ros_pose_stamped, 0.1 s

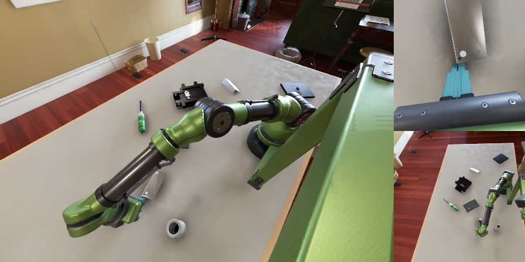R 229 505 18, 10 -24 -97, -93 -36 -1, 0. Camera 28 444 537, 38 -45 -81, -76 -65 0
pose: {position: {x: 0.2290, y: 0.5049, z: 0.0178}, orientation: {x: 0.818, y: -0.561, z: 0.110, w: 0.069}}
gripper: {position: 0.0004}

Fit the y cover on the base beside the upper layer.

pose: {position: {x: 0.2289, y: 0.5035, z: 0.0188}, orientation: {x: 0.818, y: -0.561, z: 0.110, w: 0.070}}
gripper: {position: 0.0000}
